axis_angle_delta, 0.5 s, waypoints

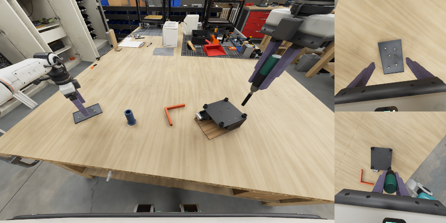R 455 -291 309, 1 0 -100, -95 -32 0, 30. L 591 470 55, -1 0 -100, 81 59 -1, 114. Base. Head 0 48. Camera 149 0 509, 67 0 -74, 0 -100 0

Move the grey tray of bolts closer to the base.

right position: 0.0 0.0 0.1; gripper: 0.0
left position: 0.0 0.2 -0.8; rotation: 0.43 -0.89 -0.16 0.2
base: 0.0 0.0 0.0
